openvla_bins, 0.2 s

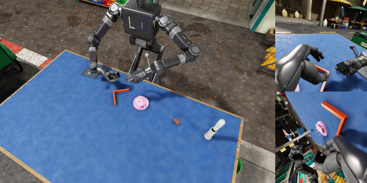R -157 -123 1219, 86 -14 -50, 33 89 32, 16, tips 15 25 124, 15 67 125, 7 45 63, -10 43 56, -22 42 51. L -63 -106 1149, -69 10 72, 57 -53 63, 44, tips 15 -17 124, 24 -76 126, 6 -76 125, -10 -41 66, -21 -39 59. Base. Camera 1065, -1 -59 -81

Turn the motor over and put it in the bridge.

148 138 117 138 150 122 2 128 128 128 128 128 128 128 128 128 128 128 128 128 128 128 123 129 135 128 128 128 118 128 128 128 128 128 128 128 128 128 128 128 128 128 128 128 128 128 128
